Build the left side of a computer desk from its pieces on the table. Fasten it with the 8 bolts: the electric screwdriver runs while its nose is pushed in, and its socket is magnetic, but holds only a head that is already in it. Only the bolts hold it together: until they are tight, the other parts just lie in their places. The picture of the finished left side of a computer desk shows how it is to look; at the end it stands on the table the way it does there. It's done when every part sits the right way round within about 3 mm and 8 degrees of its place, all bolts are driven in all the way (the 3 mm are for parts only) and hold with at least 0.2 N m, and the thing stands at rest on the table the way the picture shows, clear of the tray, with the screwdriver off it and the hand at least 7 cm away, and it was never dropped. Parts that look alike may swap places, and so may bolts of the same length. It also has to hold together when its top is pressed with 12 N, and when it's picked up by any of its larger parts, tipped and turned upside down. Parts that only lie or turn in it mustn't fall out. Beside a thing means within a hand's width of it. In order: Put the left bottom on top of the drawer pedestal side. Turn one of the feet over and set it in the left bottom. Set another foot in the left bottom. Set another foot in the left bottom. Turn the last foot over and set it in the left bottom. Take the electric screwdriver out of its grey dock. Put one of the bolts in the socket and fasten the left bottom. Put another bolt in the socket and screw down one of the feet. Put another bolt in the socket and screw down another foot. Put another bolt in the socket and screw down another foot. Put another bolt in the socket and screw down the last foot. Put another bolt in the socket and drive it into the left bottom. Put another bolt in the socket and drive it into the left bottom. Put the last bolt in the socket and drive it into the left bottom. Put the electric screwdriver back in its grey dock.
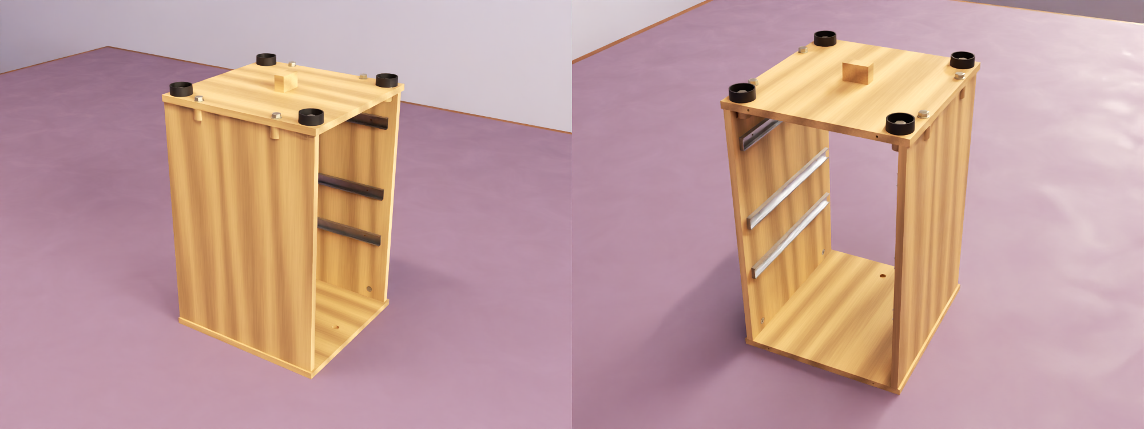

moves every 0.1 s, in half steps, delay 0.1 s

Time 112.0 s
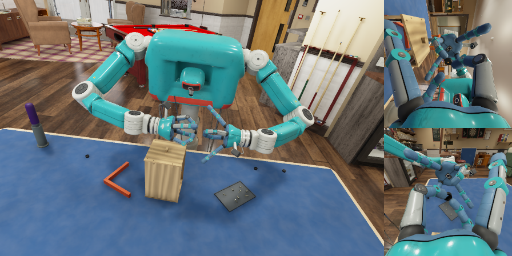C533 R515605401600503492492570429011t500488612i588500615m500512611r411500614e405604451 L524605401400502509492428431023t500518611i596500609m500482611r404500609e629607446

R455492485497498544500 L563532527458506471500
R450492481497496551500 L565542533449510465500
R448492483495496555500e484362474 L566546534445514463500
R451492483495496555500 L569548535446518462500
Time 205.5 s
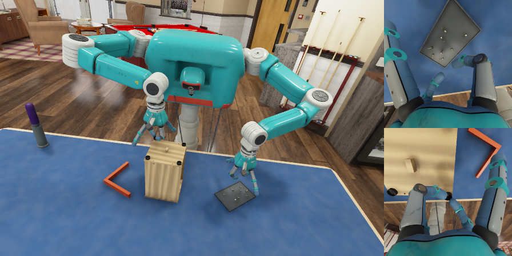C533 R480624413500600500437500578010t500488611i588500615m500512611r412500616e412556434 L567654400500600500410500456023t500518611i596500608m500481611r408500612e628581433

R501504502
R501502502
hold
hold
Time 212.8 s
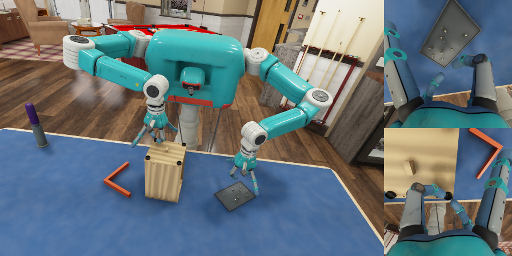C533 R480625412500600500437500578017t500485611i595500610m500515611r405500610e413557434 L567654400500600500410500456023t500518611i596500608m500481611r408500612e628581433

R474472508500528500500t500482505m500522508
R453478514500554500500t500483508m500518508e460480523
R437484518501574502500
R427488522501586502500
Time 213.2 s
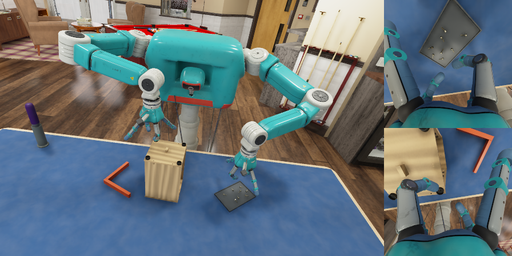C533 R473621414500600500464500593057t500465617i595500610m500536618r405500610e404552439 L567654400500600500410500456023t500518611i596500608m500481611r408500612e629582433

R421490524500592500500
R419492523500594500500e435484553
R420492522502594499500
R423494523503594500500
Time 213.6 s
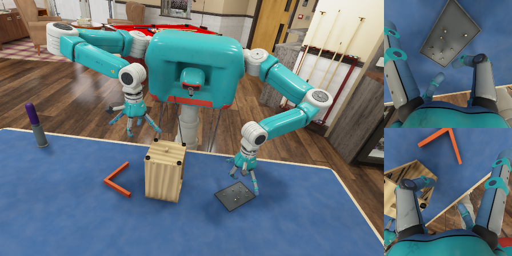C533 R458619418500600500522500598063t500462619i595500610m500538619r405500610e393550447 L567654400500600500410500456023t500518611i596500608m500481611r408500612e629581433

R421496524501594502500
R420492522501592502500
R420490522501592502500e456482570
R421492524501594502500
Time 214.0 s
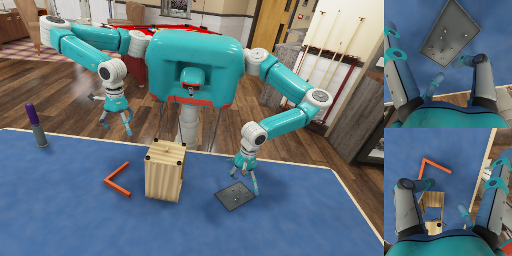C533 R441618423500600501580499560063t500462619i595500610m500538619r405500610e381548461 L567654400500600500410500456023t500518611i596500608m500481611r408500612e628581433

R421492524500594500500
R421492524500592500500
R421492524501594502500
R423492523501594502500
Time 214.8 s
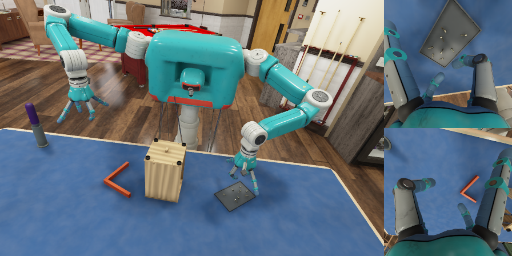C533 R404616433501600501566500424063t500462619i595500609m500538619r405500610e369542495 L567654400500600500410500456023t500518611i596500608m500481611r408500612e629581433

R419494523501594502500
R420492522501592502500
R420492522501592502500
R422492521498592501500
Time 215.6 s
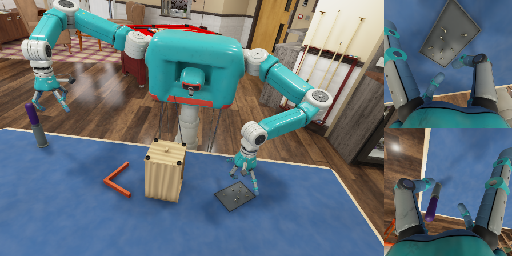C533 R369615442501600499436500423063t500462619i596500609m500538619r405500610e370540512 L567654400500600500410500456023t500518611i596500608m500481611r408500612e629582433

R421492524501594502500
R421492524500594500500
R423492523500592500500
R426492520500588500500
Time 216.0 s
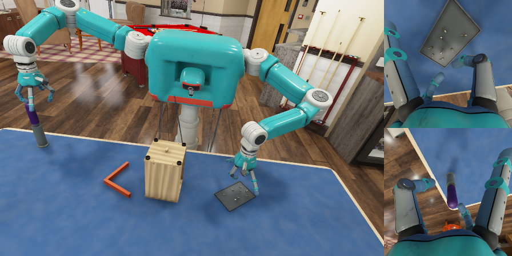C533 R352614447500600500401500484063t500462619i596500609m500538619r405500610e370539514 L567654400500600500410500456023t500518611i596500608m500481611r408500612e629582433

R435492519501576502500
R454494515500554503500
R473496510498532501500
R489496505500514500500 L501496502
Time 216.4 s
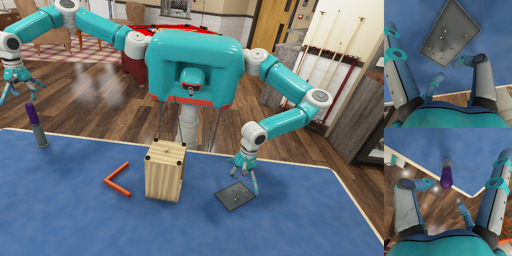C533 R341613450500600500405500530063t500462619i596500609m500538619r405500610e370540514 L567654400500600500410500456023t500518611i596500608m500481611r408500612e629582433

hold
hold
hold
hold
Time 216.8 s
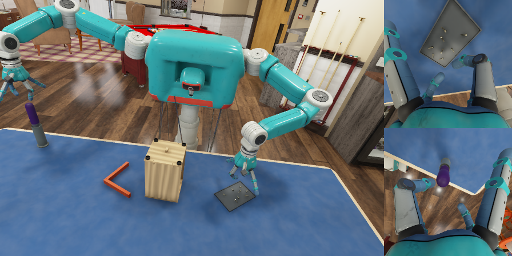C533 R339613451500600500407500536063t500462619i596500609m500538619r405500609e370540513 L567654400500600500410500456023t500518611i596500608m500481611r408500612e629582433

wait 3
Rt500497501i499500500m500503501r500500499
Rt500489505i494500505m500511505r506500505
Rt500477506i486500510m500523506r514500510
Rt500471503i482500511m500528503r519500511
Rt500480500i484500508m500524499r516500508
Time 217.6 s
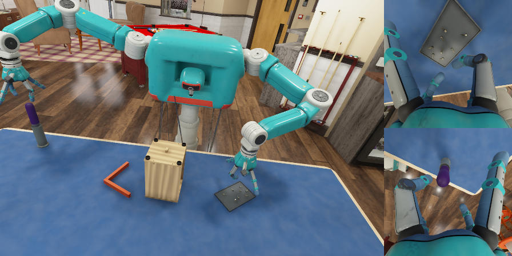C533 R339613451500600500407500536096t500445625i585500617m500554625r415500617e370540514 L567654400500600500410500456023t500518611i596500608m500481611r408500612e629582433

Rt500488498i491500504m500514498r509500504
Ri498500500r502500500
Rt500497499i502500498r498500498
Ri504500497r496500497
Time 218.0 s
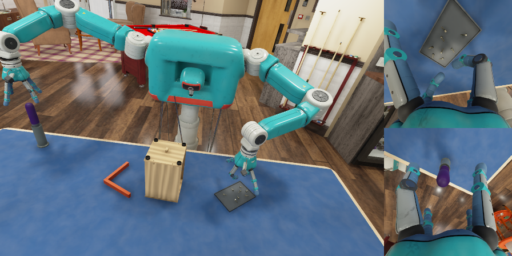C533 R339613451500600500407500536126t500428624i569500626m500573623r431500626e370540514 L567654400500600500410500456023t500518611i596500608m500481611r408500612e629582433

Ri504500497r496500497
Ri504500497r496500497
Ri504500497r496500497
Ri504500497r496500497
Ri504500497r496500497
Ri504500497r496500497
Ri504500497r496500497
Ri504500497r496500497
Ri504500497r496500497
Ri504500497r496500497
Ri504500497r496500497
Ri504500497r496500497
Ri504500497r495500497
Ri505500497r495500497
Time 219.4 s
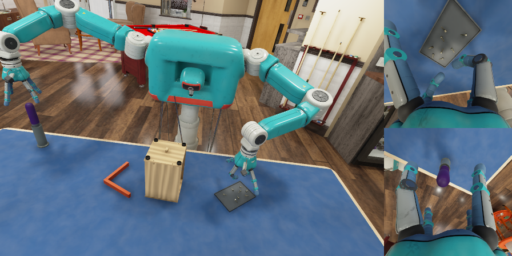C533 R339613451500600500407500536126t500427623i568500626m500573623r432500626e370540514 L567654400500600500410500456023t500518611i596500608m500481611r408500612e629582433

Ri505500497r495500497
Ri505500497r496500497
Ri504500497r496500497
Ri504500497r496500497
Ri504500497r496500497
Ri504500497r495500497
Ri504500497r495500497
Ri505500497r495500497
Ri505500497r496500497
Ri505500497r496500497
Ri504500497r496500497
Ri504500497r496500497
Ri504500497r496500497
Ri504500497r496500497
Ri504500497r495500497
Ri505500497r495500497
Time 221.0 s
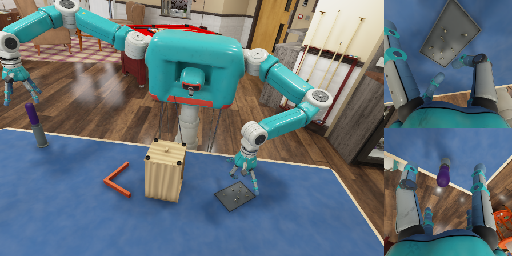C533 R339613451500600500407500536126t500427623i568500626m500573623r432500626e370540514 L567654400500600500410500456023t500518611i596500608m500481611r408500612e629582433

Rt500503500i502500497m500497500r498500497
R504502499t500511500i494500497m500489500r506500497
R509512496t500512500i492500497m500488500r508500497
R515528494t500511499m500489499
R519542492t500508499i493500498m500490499r507500498
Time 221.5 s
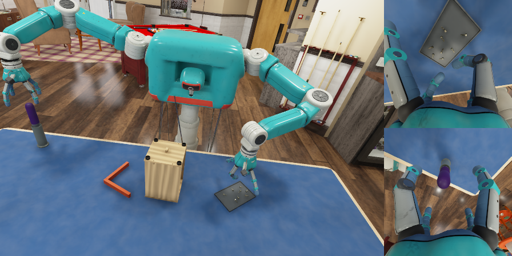C533 R340614450500600500407500536113t500437624i562500625m500564624r438500625e370540513 L567654400500600500410500456023t500518611i596500608m500481611r408500612e629582433

R515554494t500506500i490500500m500489500r510500500
R509560496t500505500i489500500m500488500r512500500
R504562499t500505500i488500500m500487500r512500500
R501560502t500506500i489500500m500488500r511500500
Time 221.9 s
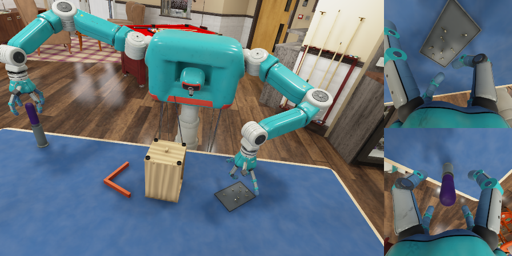C533 R343626448500600500407500536092t500445623i553500623m500551623r447500623e369542509 L567654400500600500410500456023t500518611i596500608m500481611r408500612e629582433

R500546503499500498500t500507500i489500500m500495500r510500500
R500528503t500508500i495500500m500495500r505500500
R501512502t500508500i495500500r504500500
Rt500505500i499500500m500499500r501500500
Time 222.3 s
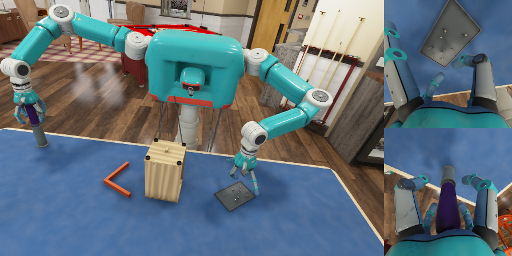C533 R343637449501600500407501536073t500455623i541500623m500541623r459500623e368546505 L567654400500600500410500456023t500518611i596500608m500481611r408500612e629582433

Rt500505500i487500498m500487498r513500498
Rt500516497i473500492m500473492r528500492
Rt500523494i467500487m500467487r534500487
Rt500499501i509500502m500509502r491500502
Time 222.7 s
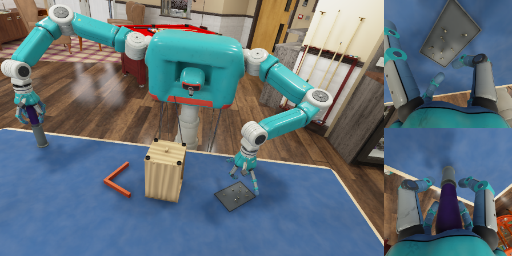C533 R344638449501600500407501536043t500467622i524500620m500524619r476500620e368546505 L567654400500600500410500456023t500518611i596500608m500481611r408500612e629582433

Rt500490502i520500505m500521505r480500505
Ri523500505m500524505r476500505
Ri511500501m500511501r489500501
R498498501i502500500m500502500r497500500
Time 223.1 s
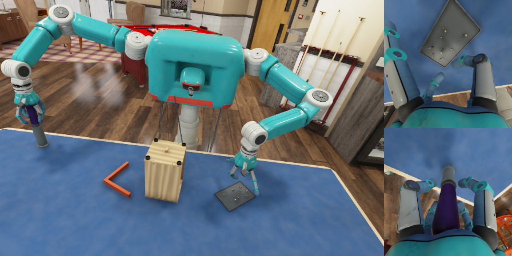C533 R344637449501600500407501536064t500462623i540500624m500539623r461500624e368546505 L567654400500600500410500456023t500518611i596500608m500481611r408500612e629582433

R500500500r502500500
R500504500m500498500r502500500
R501506502
R501506502
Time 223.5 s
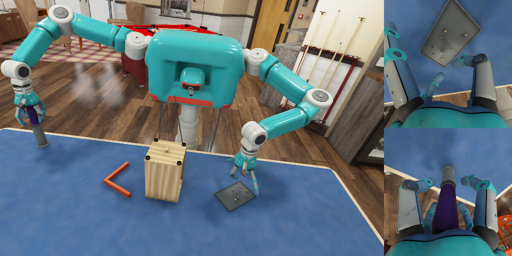C533 R343638448501600500407501536064t500462623i540500623m500539623r461500623e367546505 L567654400500600500410500456023t500518611i596500608m500481611r408500612e629582433

R501506502
R500498503
R500496503
hold
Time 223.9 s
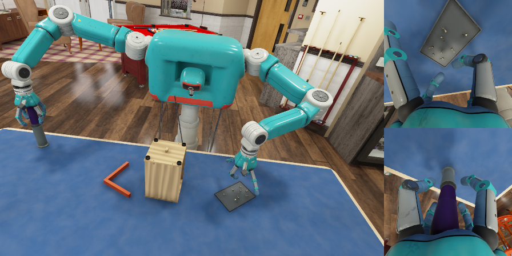C533 R343639448501600499407501536064t500462623i539500623m500539623r461500623e367546505 L567654400500600500410500456023t500518611i596500608m500481611r408500612e629582433

hold
hold
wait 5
Rt500504500i495500500m500495500r505500500
hold
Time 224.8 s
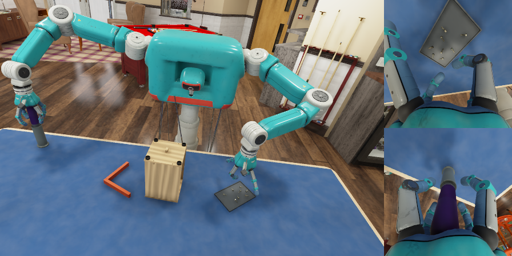C533 R343639448501600500407501536063t500462623i539500623m500538623r462500623e367546505 L567654400500600500410500456023t500518611i596500608m500481611r408500612e629582433

Rt500504500i495500500m500495500r505500500
Rt500504500i494500500m500495500r506500500
Rt500504500i494500500m500495500r506500500
Rt500504500i494500500m500495500r506500500
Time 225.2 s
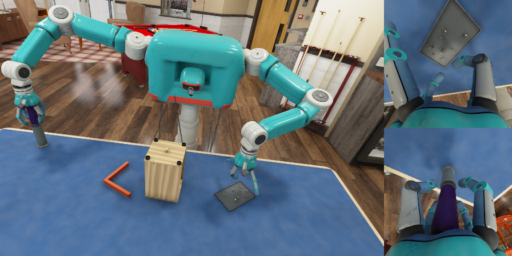C533 R343639448501600500407501536051t500468623i532500624m500532623r468500623e367546505 L567654400500600500410500456023t500518611i596500608m500481611r408500612e629582433

Rt500504500i494500500m500495500r506500500
Rt500504500i494500500m500495500r506500500
Rt500504501i494500500m500495500r506500500
Rt500504501i494500500m500495500r506500500
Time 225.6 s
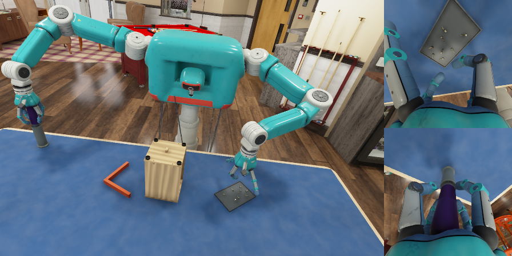C533 R343639448501600500407501536041t500472623i525500624m500527623r475500624e367546505 L567654400500600500410500456023t500518611i596500608m500481611r408500612e629582433

Rt500505500i494500500m500495500r506500500
Rt500506500i494500500m500495500r506500500
Rt500506500i494500500m500495500r504500500
Rt500506500i499500499m500495500r501500499
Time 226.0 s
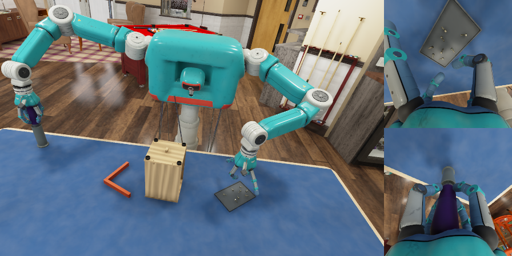C533 R343639448501600500407501536030t500478624i521500624m500521623r479500624e367546505 L567654400500600500410500456023t500518611i596500608m500481611r408500612e629582433

Rt500501500m500497500
Rt500508496i487500494m500490495r513500494
Rt500515492i476500488m500480489r524500488
Rt500522488i468500481m500472482r532500481
Rt500521488
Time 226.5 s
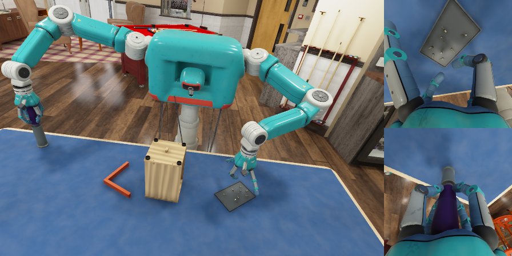C533 R343639448501600500407501536026t500480623i519500623m500519623r481500623e367546505 L567654400500600500410500456023t500518611i596500608m500481611r408500612e629582433

Ri470500482r530500482
Rm500473484
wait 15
Rm500473483
hold
hold
hold
hold
hold
hold
hold
hold
hold
hold
hold
hold
Ri471500483
hold
Rr529500483
hold
hold
hold
hold
hold
hold
hold
R501494502
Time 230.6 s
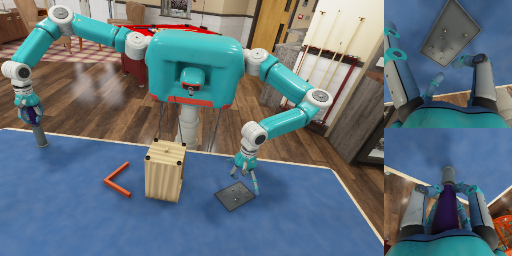C533 R343639448501600500407501536025t500480623i519500623m500519622r481500623e367546505 L567654400500600500410500456023t500518611i596500608m500481611r408500612e629582433

R501482502
R501464502
R500436500
R498416501
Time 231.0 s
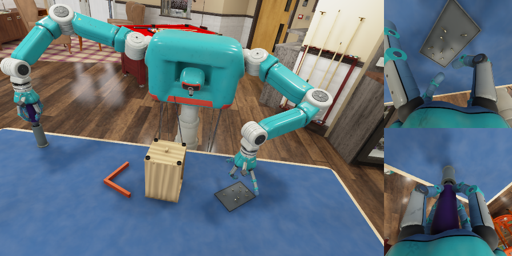C533 R343632448501600500407501536025t500480623i519500623m500519622r481500623e368544507 L567654400500600500410500456023t500518611i596500608m500481611r408500612e629582433

R500408503t500521488
R502406499
R507406495500498500500
R517408493500494500500
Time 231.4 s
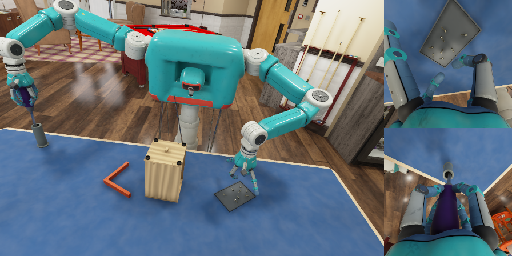C533 R344613448500600499407501535025t500480623i519500623m500519622r481500623e370540513 L567654400500600500410500456023t500518611i596500608m500481611r408500612e629582433

R534410486500488500500
R549414480501482502500
R559420473501480502500
R566430468500478500500
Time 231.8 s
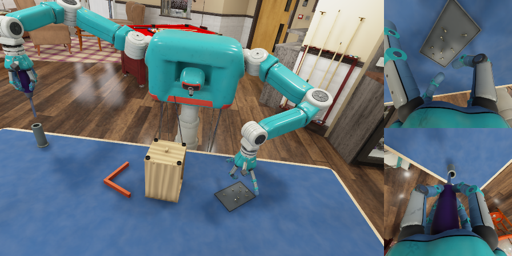C533 R353595444500600500403500524025t500480623i519500623m500519622r481500623e370538514 L567654400500600500410500456023t500518611i596500608m500481611r408500612e629582433

R578448465500478500500
R585466462500478500500
R590480458500478500500
R594490456500478500500
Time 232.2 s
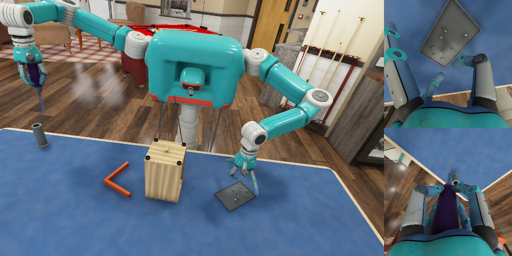C533 R369588436499600500400499510025t500480623i519500623m500519622r481500623e370538510 L567654400500600500410500456023t500518611i596500608m500481611r408500612e629582433

R594494456502478499500
R589490459500480497500
R575476467499480498500e505498448
R554466476500482500500
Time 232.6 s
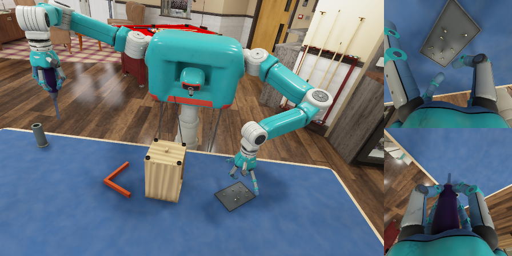C533 R390586426500600500400500492025t500480623i519500623m500519622r481500623e370540495 L567654400500600500410500456023t500518611i596500608m500481611r408500612e629581433

R531462488500486500500
R512470496500492500500
R501480502
hold
